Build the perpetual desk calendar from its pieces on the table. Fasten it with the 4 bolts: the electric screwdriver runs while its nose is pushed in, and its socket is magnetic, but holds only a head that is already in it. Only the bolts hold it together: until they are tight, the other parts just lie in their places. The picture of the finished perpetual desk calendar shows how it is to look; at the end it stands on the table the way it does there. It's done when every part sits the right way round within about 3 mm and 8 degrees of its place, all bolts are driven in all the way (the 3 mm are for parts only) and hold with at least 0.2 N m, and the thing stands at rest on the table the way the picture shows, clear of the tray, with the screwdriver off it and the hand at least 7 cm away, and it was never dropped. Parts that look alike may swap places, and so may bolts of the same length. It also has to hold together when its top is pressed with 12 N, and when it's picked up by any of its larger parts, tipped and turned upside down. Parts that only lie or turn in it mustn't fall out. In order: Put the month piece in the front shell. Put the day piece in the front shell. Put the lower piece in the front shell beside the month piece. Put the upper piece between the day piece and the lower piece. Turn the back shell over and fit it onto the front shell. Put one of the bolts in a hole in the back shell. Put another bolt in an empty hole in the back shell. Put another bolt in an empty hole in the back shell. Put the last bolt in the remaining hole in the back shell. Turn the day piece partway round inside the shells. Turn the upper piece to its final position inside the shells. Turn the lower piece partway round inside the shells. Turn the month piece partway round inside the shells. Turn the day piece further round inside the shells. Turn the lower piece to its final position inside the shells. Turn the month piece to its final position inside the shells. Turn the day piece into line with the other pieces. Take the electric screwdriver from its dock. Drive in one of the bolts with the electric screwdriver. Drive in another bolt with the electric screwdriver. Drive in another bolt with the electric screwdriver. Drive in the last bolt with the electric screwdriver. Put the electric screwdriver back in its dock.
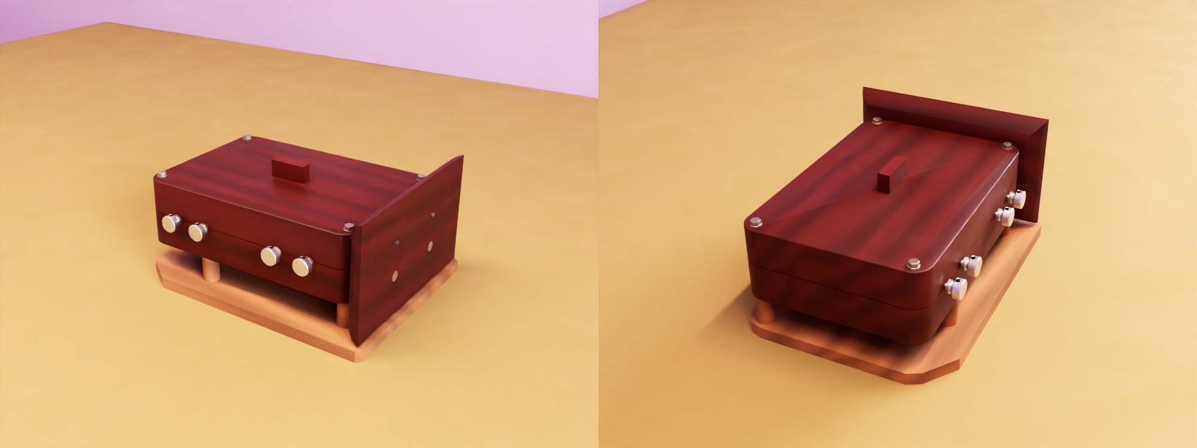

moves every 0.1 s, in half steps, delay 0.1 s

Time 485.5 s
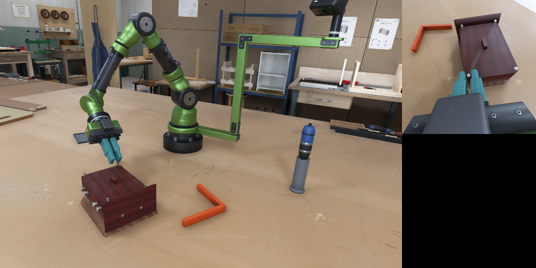C521 R442591429549559435424492436011e451494493

hold
hold
hold
hold
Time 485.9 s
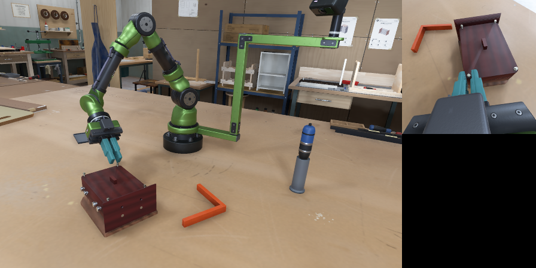C521 R442591429549559435424492436011e451494493

hold
hold
hold
hold
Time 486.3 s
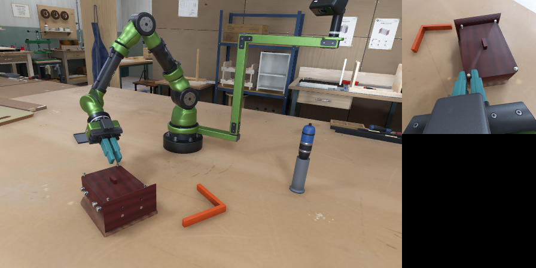C521 R442591429549559435424492436011e451494493

hold
hold
hold
hold
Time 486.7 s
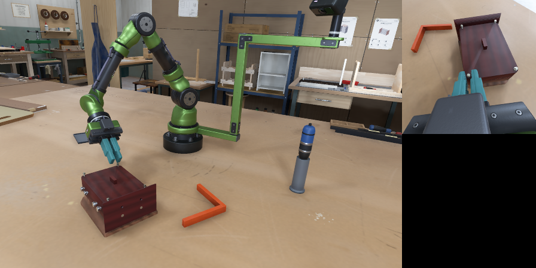C521 R442591429549559435424492436011e451494493

hold
hold
hold
hold
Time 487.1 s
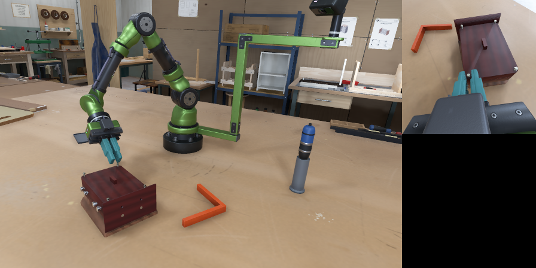C521 R442591429549559435424492436011e451494493

hold
hold
hold
hold
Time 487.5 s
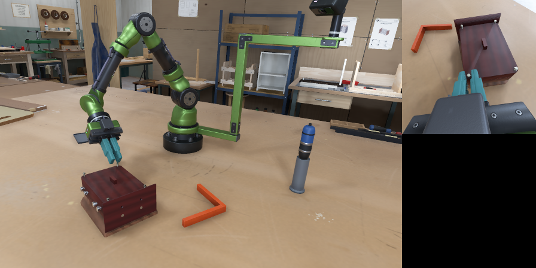C521 R442591429549559435424492436011e451494493

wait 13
R497496501
R497486503
R494474498507504499500
R491464490515510495503
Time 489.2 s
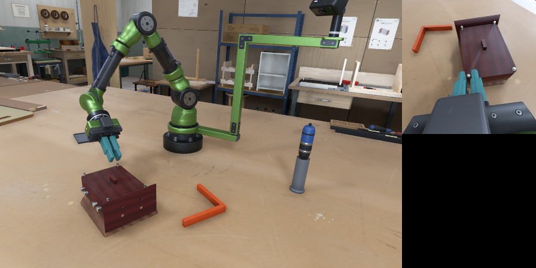C521 R441589430549559436424493436011e451494494

R487468479525516493500
R486480466537526490500
R484494456546534489500
R482504449550540489494
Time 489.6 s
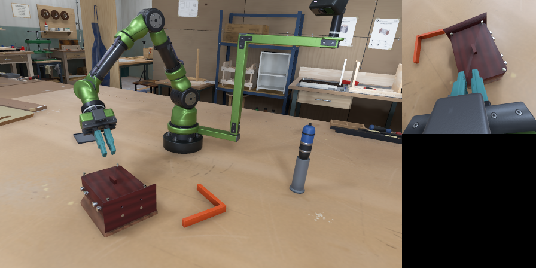C521 R438583424543570443415511449014e458491493

R481510447550546491500
R482510445548548494500
R484508445545550495500
R483508447544554499500
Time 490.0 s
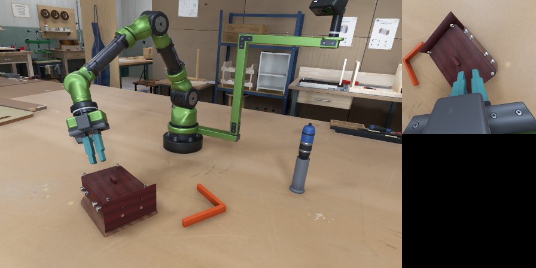C521 R434585412531586459405528487008e462493483

R481508448542556503500
R481506447540556504494
R483504447536558507500
R483504447535558510500e527558427
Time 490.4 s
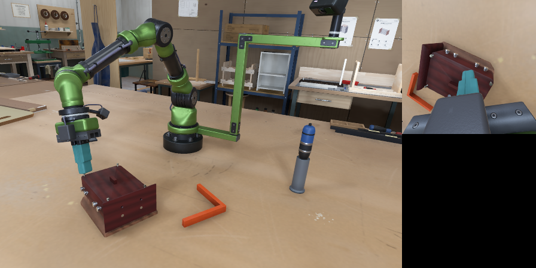C521 R430586401516596478409523534000e467500470

R484504450532554511500
R484506456526550511500
R485510468517538511500
R491518479511524509500
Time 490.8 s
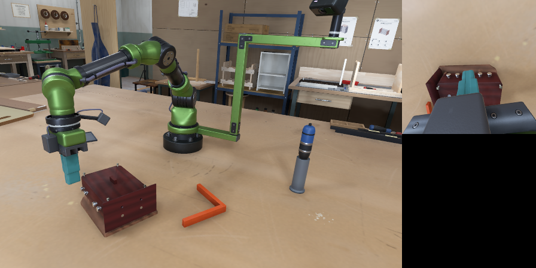C521 R427587391503600496429505570000e470514455

R495528487507514505500
R497536492
R499534497
R500524500
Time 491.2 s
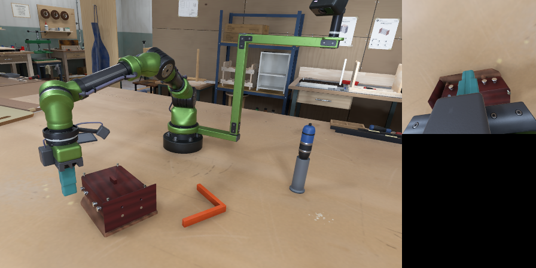C521 R426593388499600500435499576000e470521450

R500514500
hold
hold
hold
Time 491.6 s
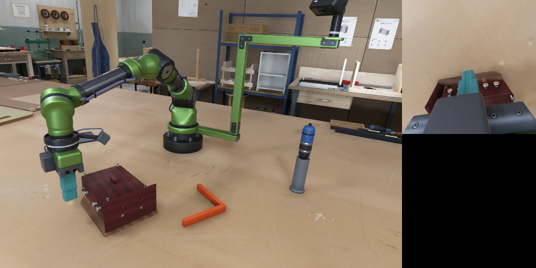C521 R426596388499600500435500576000e470522450

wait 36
R499500502
R498500504
R498500510
R496502520
R495504528
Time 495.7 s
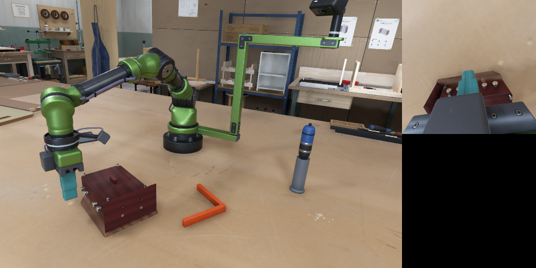C521 R425596390499600500435500576000e470520451

R493504536
R491506542500502500500
R491506542
R491506542
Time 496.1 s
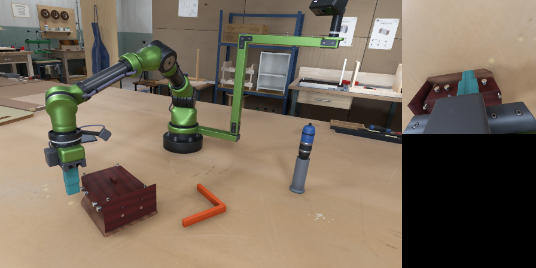C521 R424597397499600500435500576000e471516453

R493504536
R495504528
R497504516
R500504506
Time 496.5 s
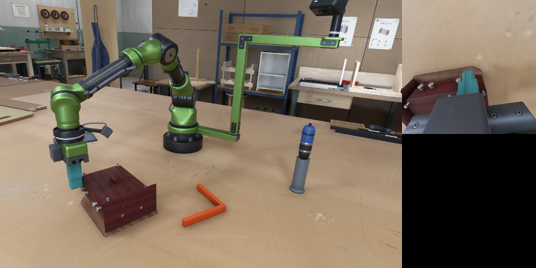C521 R422598404499600500435500576000e472511457

R500506500
R501508498
R500506500
R500504500
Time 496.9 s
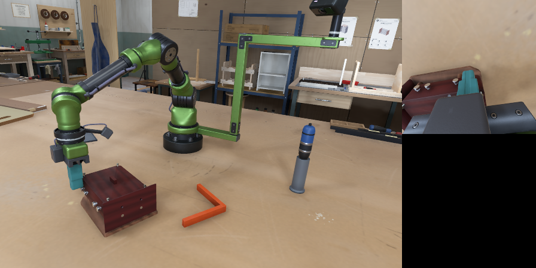C521 R422599405499600500435500576000e472511457

R501504498
R503504497
R507504494
R509502493
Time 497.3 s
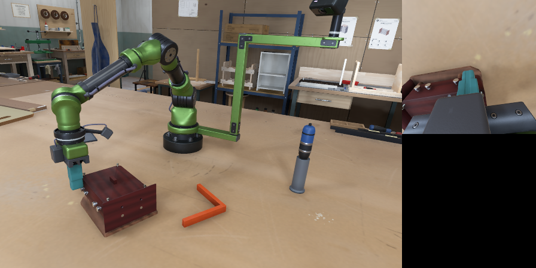C521 R422599405500600500435500576000e472511457

R508504492
R506504492
hold
R503504497
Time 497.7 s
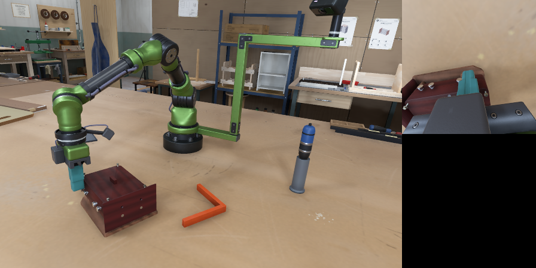C521 R424599403500600500436500576000e472512456

R503500499
R503494499
R506492492
R511492485
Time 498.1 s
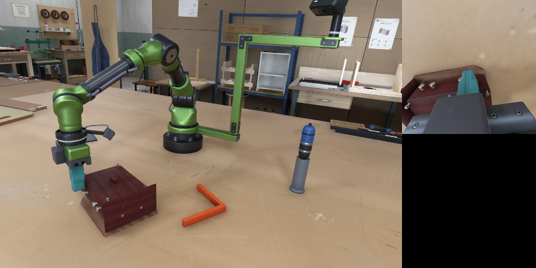C521 R424599403500600500435500576000e473512456

R517498481
R517500479
R510504487
R504506495
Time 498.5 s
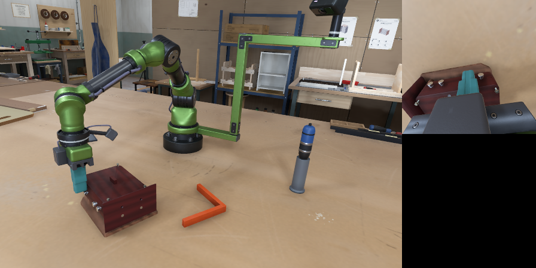C521 R427598399500600500436500576000e474513455

R500508500
R500508500
R497504501
R499502502
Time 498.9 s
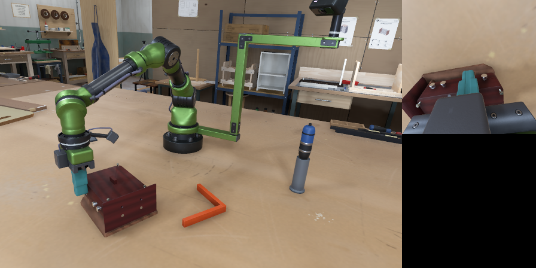C521 R428599398500600500435500576000e474514454

R498502506
R495502507e505502498
R492502508
R495502507
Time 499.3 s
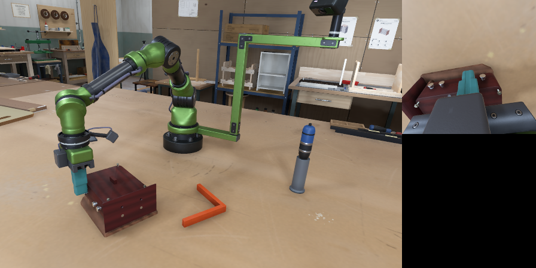C521 R427599399500600500436500576000e474514454

R495502507
hold
R499498502
R499494502
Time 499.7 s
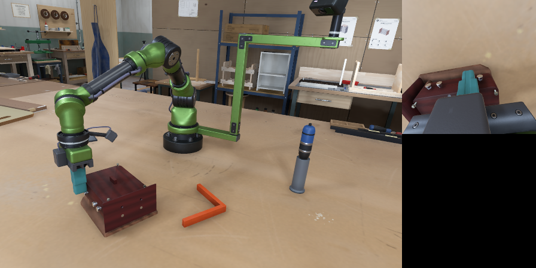C521 R427599400500600500435500576000e474513454

R503492497
R508494491
R515496480
R522498474
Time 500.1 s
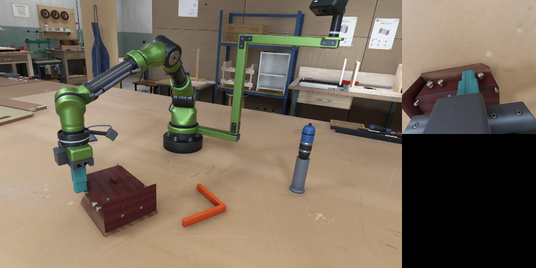C521 R427598400500600500435500576000e475513455

R526498470
R527500466
R530502465
R529500467
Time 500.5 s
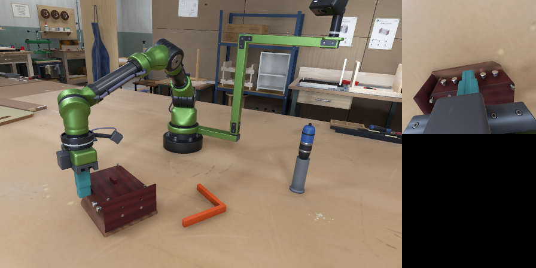C521 R432598393500600500435500576000e476516452

R522500473
R517502479
R510502487
R504504495
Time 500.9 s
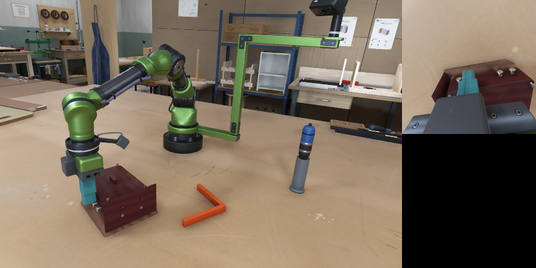C521 R438598387499600500435500576000e478519450

R499508497
R498508499
R500506500
hold
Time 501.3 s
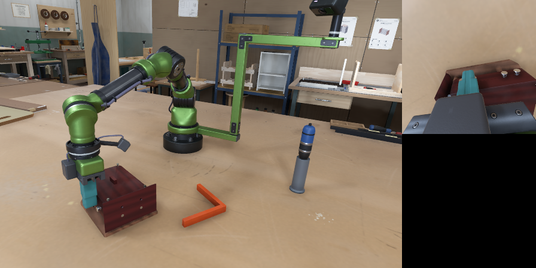C521 R438599386500600500435500576000e478520449

R499504502
R498504506
R494504508
R493504510
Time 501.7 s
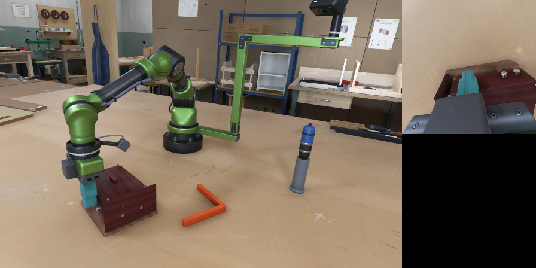C521 R438599387499600500435500576000e478520450

R491504511
R492502509
R495502507
R496502505
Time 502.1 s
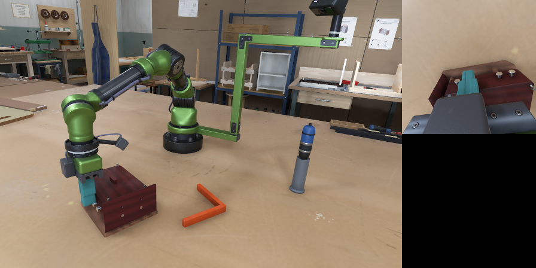C521 R436599388500600500435500576000e477519450

R498500504
R498498504
R502494501
R501490498
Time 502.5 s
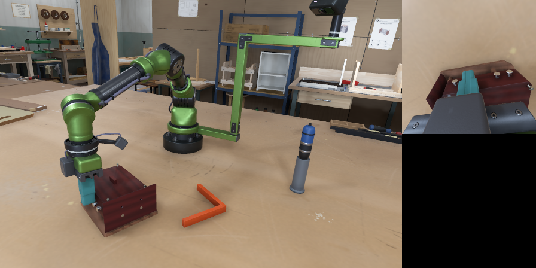C521 R436599389500600500435500576000e477518451

R500492500
hold
hold
hold
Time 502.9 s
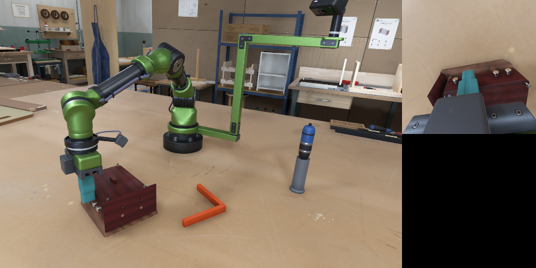C521 R436598389500600500435500576000e477518451

hold
hold
R501500498
R504500495
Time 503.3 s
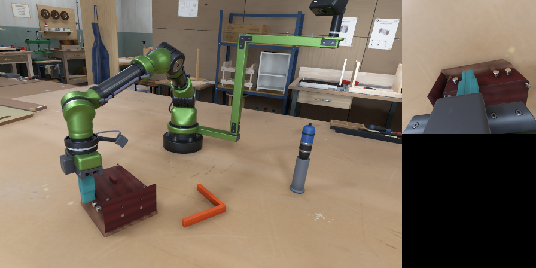C521 R436598389500600500435500576000e477518451

R508500492
R514500482
R519500475
R524502475
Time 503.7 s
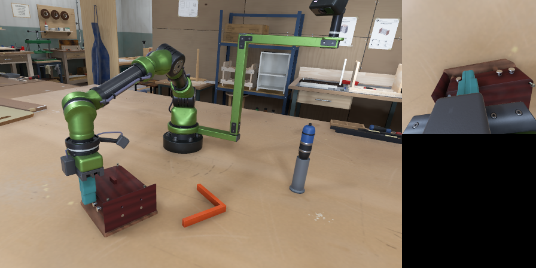C521 R438598387499600500435500576000e478519450

R522502479
R513502484
R504502491
R502506496
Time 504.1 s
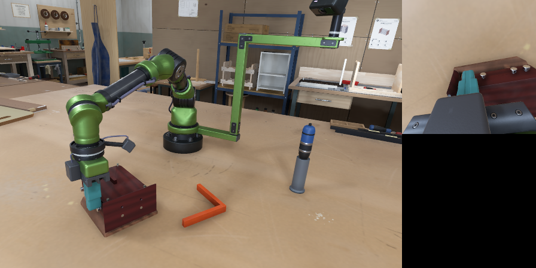C521 R442598382500600500435500576000e479522448

R501508498
R500508500
hold
R497504501
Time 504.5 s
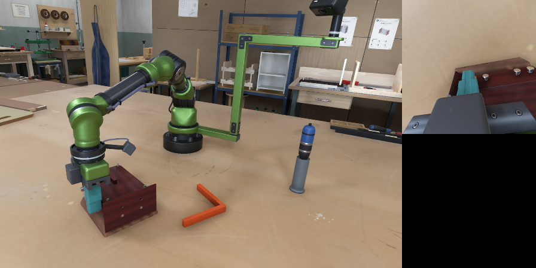C521 R442599382500600500435500576000e479523448

R497504503
R493504506
R492504508
R492504509
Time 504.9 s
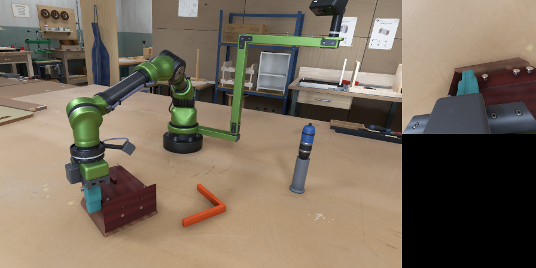C521 R442599382500600500435500576000e478523448

R492504509
R492504508
R493504506
R496502505
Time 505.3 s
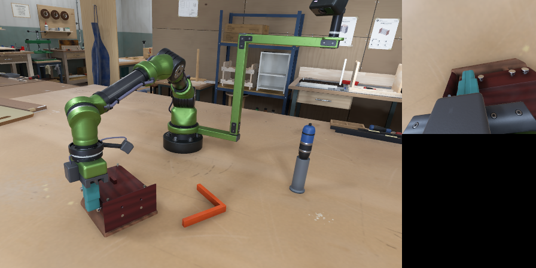C521 R440599384500600500435500576000e478522449

R497500503
R497496503
R495490502
R488490503
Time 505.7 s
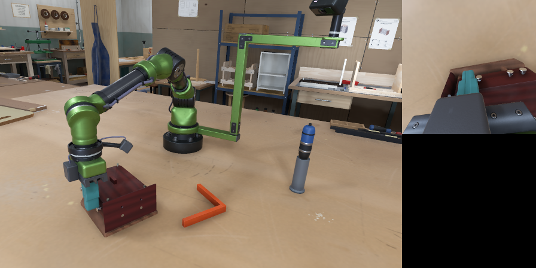C521 R440599384500600500435500576000e478521449

R478494506
R466494509
R458494513
R455494514
